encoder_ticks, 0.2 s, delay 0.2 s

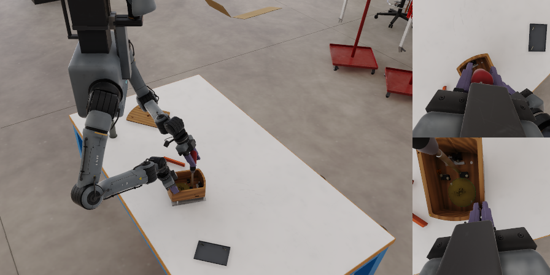R joints -20 40 -31 121 -19 -61 49, 297 -183 867, 36 11 -93, 29 -96 0, 8. L joints 18 5 -67 104 22 -86 21, 395 -112 987, 44 -19 -88, -44 -90 -2, 39. Torso joints 568. Base. Camera 326 -1477 2277, 7 76 -64, 100 -7 3
1821,2498,1701,3427,1835,1356,2611,8,2255,2102,1282,3231,2301,1072,2286,39,568,0,0,2048

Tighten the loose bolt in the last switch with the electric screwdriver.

1824,2496,1694,3418,1843,1360,2606,9,2253,2104,1282,3231,2301,1075,2286,0,568,0,0,2048
